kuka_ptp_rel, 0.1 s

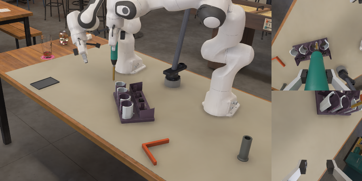R joints -18 -13 17 160 55 43 -8, 425 -321 175, 8 49 -87, 60 67 44, 40. L joints -27 33 89 113 -37 69 27, 419 -85 326, 2 -1 -100, -76 -65 -1, 36. Camera 1478 1069 888, -65 -61 -46, -70 72 4

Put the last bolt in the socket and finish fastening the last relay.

R: PTP_REL {A1 -1.11, A2 -1.61, A3 1.11, A4 -0.05, A5 -7.47, A6 -0.50, A7 -0.58}
L: PTP_REL {A1 -7.18, A2 0.22, A3 5.18, A4 3.58, A5 0.24, A6 -0.26, A7 2.32}
L: GRIP(26.2)
